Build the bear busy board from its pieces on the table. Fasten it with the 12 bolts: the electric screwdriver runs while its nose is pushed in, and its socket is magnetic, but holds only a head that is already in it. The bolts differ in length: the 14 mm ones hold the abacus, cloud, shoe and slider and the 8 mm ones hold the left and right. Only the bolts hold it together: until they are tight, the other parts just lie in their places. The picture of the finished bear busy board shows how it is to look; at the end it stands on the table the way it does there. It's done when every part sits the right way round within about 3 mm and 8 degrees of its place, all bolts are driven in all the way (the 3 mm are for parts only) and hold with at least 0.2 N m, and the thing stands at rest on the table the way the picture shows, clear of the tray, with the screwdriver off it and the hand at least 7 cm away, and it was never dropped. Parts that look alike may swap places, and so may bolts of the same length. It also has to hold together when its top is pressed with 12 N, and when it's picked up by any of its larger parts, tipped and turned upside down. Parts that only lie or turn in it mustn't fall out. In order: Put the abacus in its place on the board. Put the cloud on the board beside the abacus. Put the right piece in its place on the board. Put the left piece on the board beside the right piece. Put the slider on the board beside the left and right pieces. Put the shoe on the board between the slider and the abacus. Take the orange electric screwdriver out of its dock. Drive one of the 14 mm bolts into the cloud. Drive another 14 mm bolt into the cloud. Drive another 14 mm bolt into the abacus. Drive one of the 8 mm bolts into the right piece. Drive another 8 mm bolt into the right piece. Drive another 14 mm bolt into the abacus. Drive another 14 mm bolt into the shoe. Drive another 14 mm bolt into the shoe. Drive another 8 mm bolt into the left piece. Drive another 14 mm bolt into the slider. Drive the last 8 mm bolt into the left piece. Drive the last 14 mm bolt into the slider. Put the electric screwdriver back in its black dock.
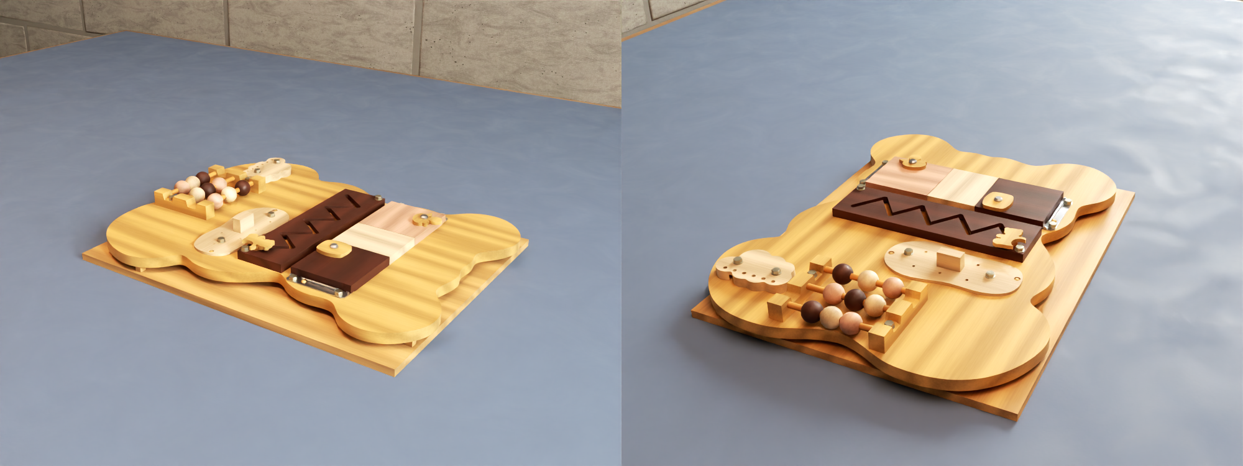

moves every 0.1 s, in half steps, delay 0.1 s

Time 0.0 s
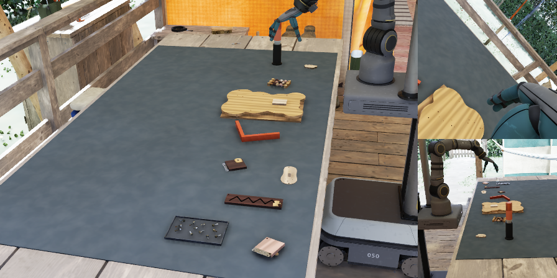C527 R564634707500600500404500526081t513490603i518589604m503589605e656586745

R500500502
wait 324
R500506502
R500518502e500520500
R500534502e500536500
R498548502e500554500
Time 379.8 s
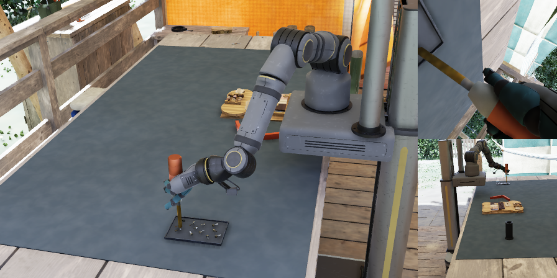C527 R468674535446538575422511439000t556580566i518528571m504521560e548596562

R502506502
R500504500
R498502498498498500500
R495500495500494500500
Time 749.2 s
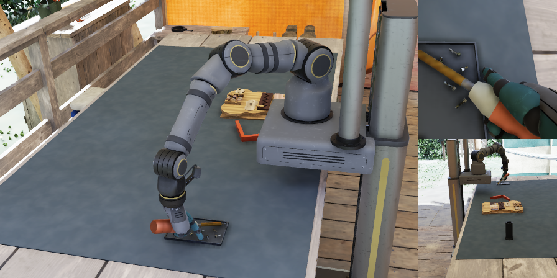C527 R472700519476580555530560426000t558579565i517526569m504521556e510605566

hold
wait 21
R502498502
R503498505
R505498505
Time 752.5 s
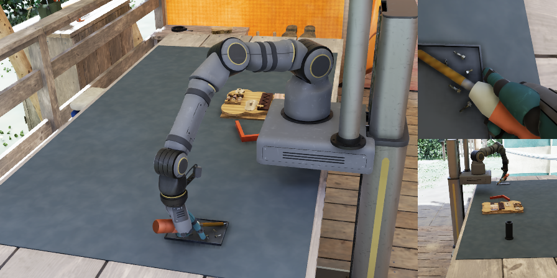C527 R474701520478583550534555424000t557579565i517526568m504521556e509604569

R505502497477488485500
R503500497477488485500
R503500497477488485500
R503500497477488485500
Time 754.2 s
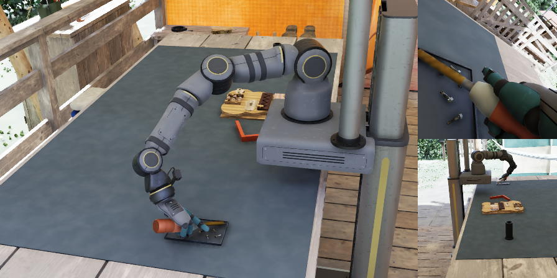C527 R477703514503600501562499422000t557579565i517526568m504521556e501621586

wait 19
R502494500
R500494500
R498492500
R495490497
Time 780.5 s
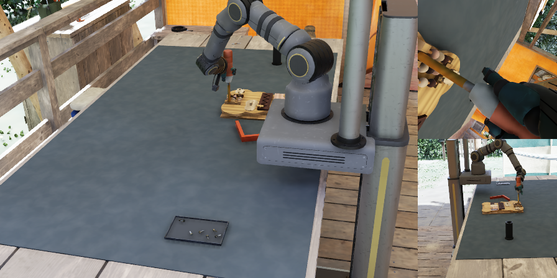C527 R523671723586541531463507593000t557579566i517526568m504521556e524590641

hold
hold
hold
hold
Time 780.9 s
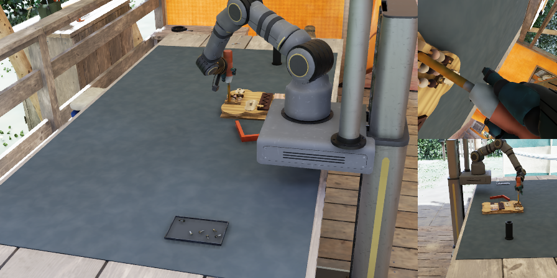C527 R523671723586541531463507593000t557579566i517526568m504521556e524590641

hold
hold
R500506498
hold
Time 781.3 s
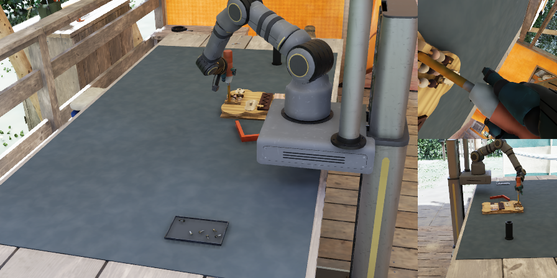C527 R523671723586541531463507593000t557579566i517526568m504521556e524590641

hold
hold
hold
hold
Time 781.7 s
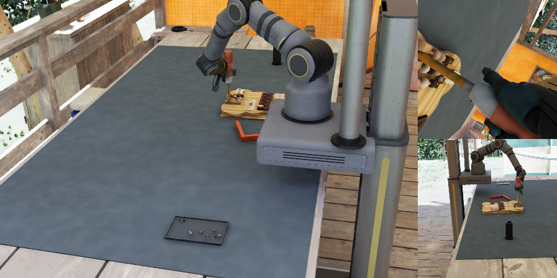C527 R523671723586541531463507593000t557579566i517526568m504521556e524590641

R498506500
hold
hold
hold
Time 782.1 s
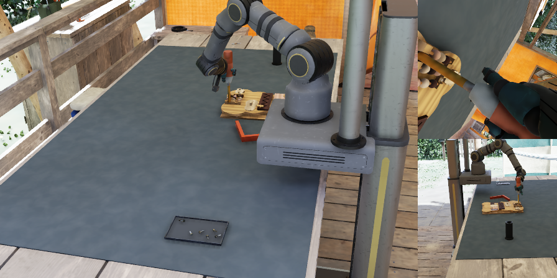C527 R523672723586541531463507593000t557579566i517526568m504521556e524591641

hold
hold
hold
hold
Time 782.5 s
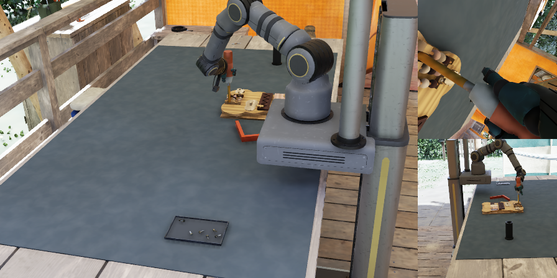C527 R523672723586541532462507592000t557579566i517526568m504521556e524591641

hold
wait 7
R498500502500496500500
R498496502
R498494502500496500500
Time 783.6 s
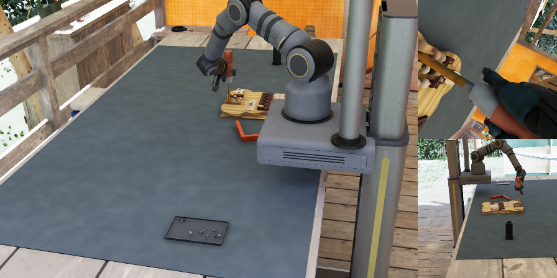C527 R523671723585541532462507592000t557579566i517526568m504521556e524590641

R498492500500496498500
R498490500
R500488500
R500486500
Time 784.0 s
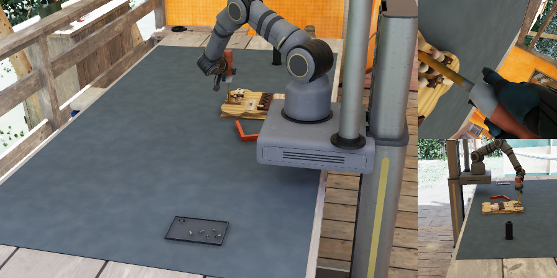C527 R523671723585540534460507591000t557579566i517526568m504521556e524589641

R500488500
R500488500
R500490500
hold
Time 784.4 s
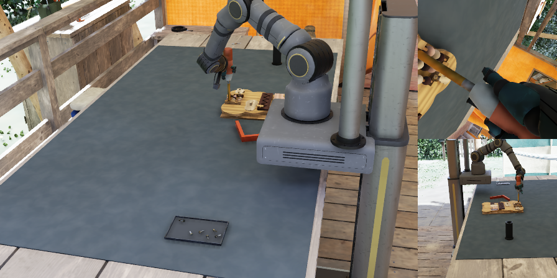C527 R523669723585540534460507591000t557579566i517526568m504521556e524588640

hold
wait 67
R498496498
R496480481498496500500
R490462461499490496500
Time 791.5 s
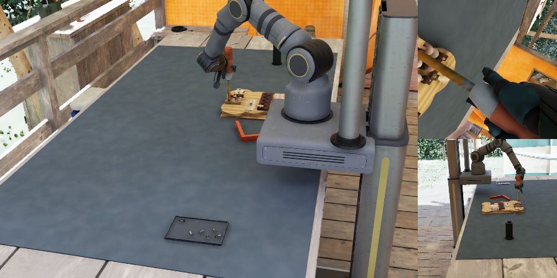C527 R523668723585540534460507591000t557579566i517526568m504521556e525588640

R484452431499482494500
R480454410500476490500
R478456395499472487500
R476456391497472487500
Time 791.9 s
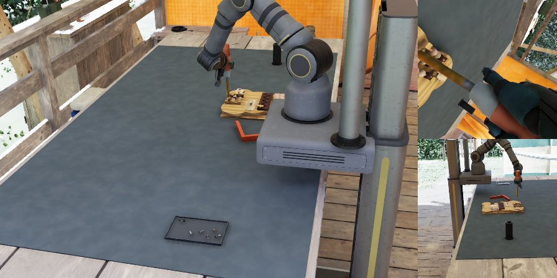C527 R520660711582536545449510586000t557579566i517526568m504521556e526578632

R473462388495472487500
R471470387493474484500
R471480387493476484500
R471486387491476484500
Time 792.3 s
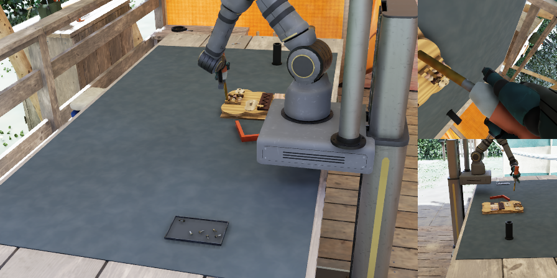C527 R514653691576530558436517575000t557579566i517526568m504521556e530568620

R471490387489478485500
R469494389487480485500
R471498389485484484500e515484470
R471500389483484484500
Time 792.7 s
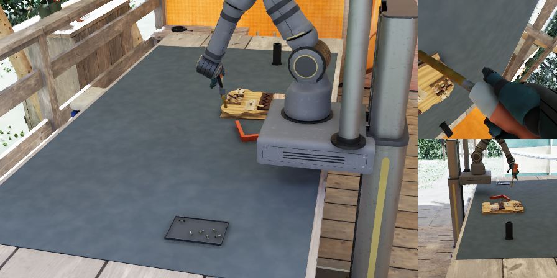C527 R509652671569527567428528563000t557579566i517526568m504521556e533563612

R472502390481486486500
R474504390481488486500
R476506393478492487500
R476508395478492489500
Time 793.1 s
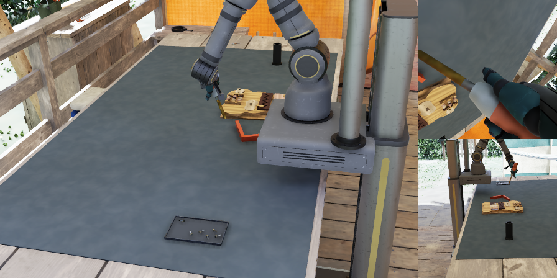C527 R504652651566528570426541553000t557579566i517526568m504521556e535560607

R478510395477494491500
R480512393479494493500
R480514391478494495500
R483514390478494497500
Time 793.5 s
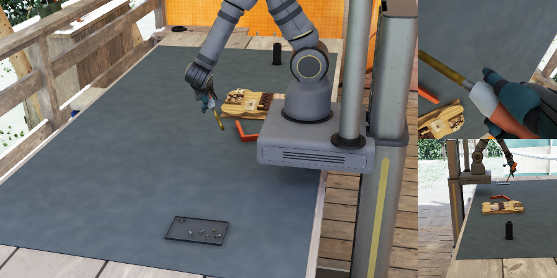C527 R500655632564534569426552543000t557579566i517526568m504521556e534560603

R487514389480494500500
R491514388481494502500
R492512386485492505500
R493510382486492507500
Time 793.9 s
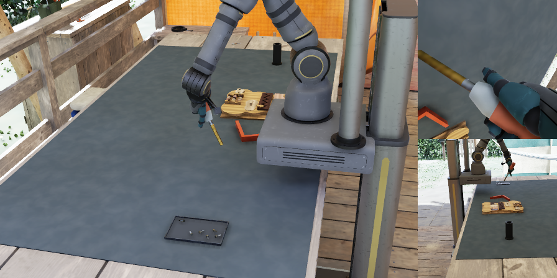C527 R497657612561541568424556534000t557579566i517526568m504521556e532561598

R493510380489490512500
R493508378491488514500e480518467
R496508376496484518500
R498506375498482520500
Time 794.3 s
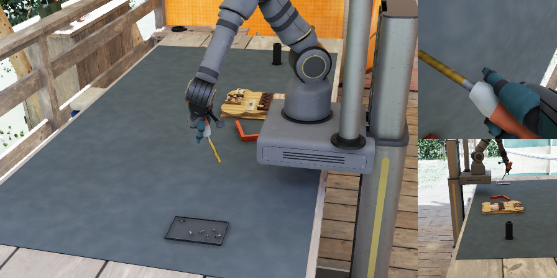C527 R496660590553549570418552525000t557579566i517526568m504521556e529564593

R501506373501480523500
R503504372505480526500
R503508372509478526500
R503512372511476527500
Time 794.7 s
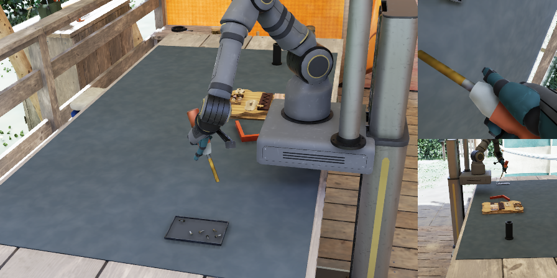C527 R495661567536553577409539516000t557579566i517526568m504521556e526569582

R504522374513474527500
R506528375515472528500
R508530377516472528500
R509530379516472528500e523592403
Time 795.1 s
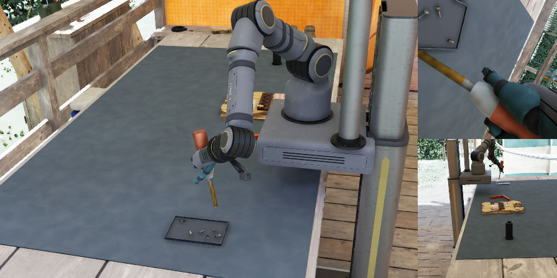C527 R495665543514550586403523503000t557579566i517526568m504521556e524580565

R509530393515474526500
R507530411514478521500
R503520446509484514500
hold
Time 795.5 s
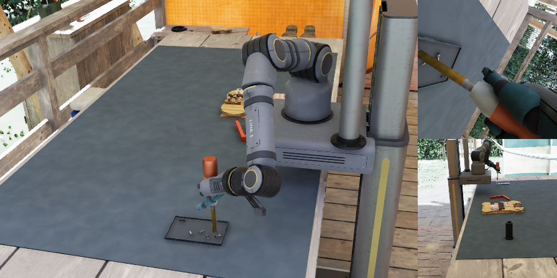C527 R496671524495541591401508490000t557579566i517526568m504521556e529596549

R497500497
hold
hold
hold
hold
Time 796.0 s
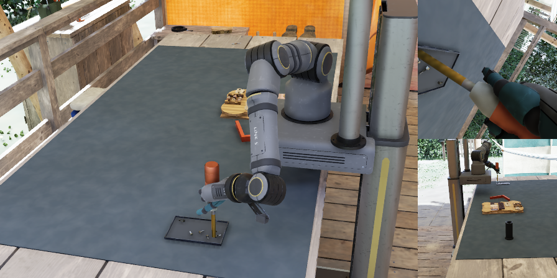C527 R496671523492540591401507488000t557579566i517526568m504521556e531600546

hold
hold
hold
R500498502498500498500
hold
hold
hold
R500496502
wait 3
